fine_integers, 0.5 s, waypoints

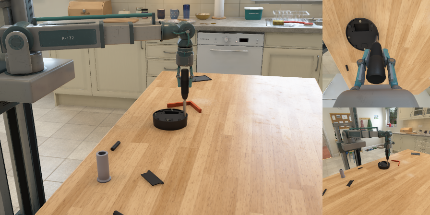R 648 249 193, 0 -1 -100, 99 11 0, 33. Base. Camera 945 -1278 674, -24 90 -36, 97 25 -2
64779,24914,19350,20966,23325,-88,3290,0,0,0

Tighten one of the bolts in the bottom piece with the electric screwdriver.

64501,24971,17987,20948,23304,-271,58,-1,20,0
